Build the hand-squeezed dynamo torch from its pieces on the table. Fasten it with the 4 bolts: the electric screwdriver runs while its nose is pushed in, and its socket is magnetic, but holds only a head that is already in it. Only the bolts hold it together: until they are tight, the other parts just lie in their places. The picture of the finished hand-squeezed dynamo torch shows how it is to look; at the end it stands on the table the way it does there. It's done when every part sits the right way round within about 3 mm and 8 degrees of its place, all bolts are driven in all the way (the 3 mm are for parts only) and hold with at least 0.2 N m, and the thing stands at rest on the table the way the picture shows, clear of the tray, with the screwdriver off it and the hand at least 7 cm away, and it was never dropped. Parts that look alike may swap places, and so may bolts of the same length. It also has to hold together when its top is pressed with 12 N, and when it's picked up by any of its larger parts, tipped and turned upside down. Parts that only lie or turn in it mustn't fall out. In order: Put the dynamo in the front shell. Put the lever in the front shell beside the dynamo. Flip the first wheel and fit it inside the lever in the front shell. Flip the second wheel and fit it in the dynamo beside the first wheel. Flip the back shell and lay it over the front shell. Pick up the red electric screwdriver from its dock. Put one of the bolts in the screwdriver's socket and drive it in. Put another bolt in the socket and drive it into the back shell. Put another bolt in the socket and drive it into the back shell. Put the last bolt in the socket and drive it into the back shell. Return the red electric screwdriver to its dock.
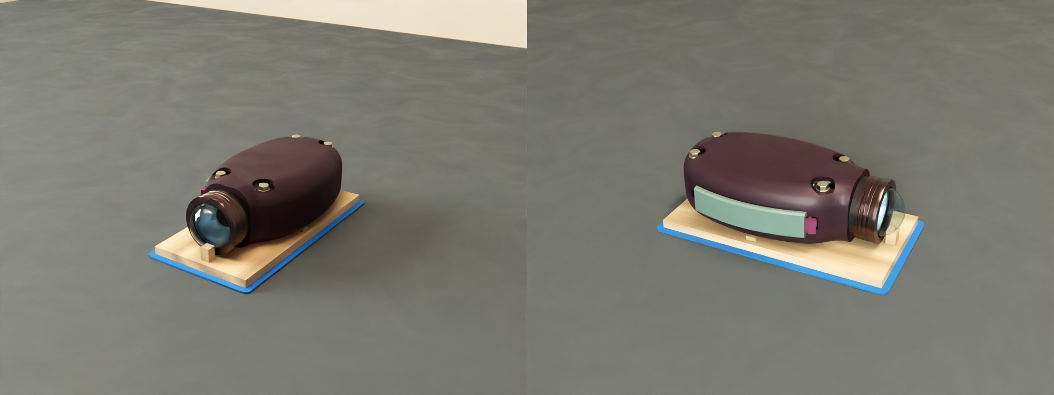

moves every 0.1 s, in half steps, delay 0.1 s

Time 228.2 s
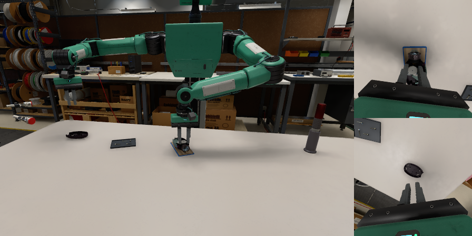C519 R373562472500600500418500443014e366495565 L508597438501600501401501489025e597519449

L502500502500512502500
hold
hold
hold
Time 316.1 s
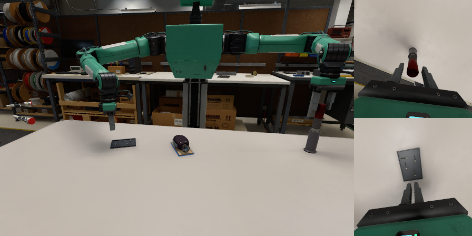C519 R427585450500600499523499403008e376510526 L648559434500600500400500491050e686490518

L498538504
L500534504
L500530502
L500522502
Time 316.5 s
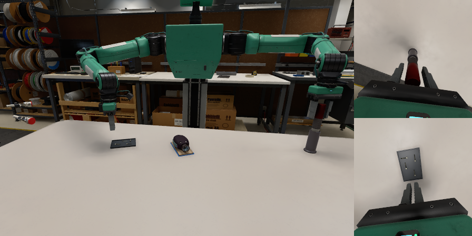C519 R427585449500600499523499403008e376510526 L648567434500600500400500491050e685491517

L500512502
hold
hold
hold
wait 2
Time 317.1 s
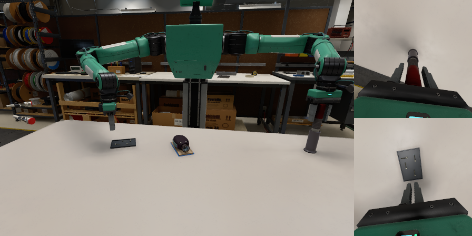C519 R426585449500600499523499403008e376510526 L648570434500600500400500491050e685491517

hold
L498500502
L498504502
L500506500500502498500
L500506500
hold
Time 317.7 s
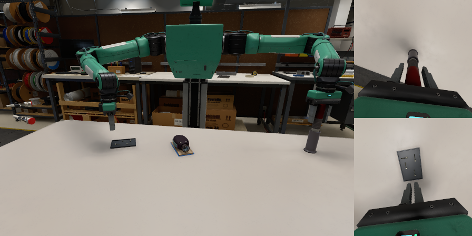C519 R427585449500600499523499403008e376510526 L648571434500600500400500492050e685491516

L500500502
L500500502
hold
L498500502
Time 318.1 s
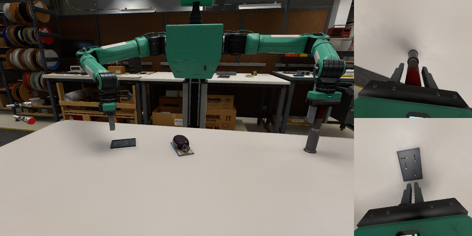C519 R427585449500600499523499403008e376510526 L648572434501600500400500492050e685491516

L498500502
L498504502
L498506504
L500498502
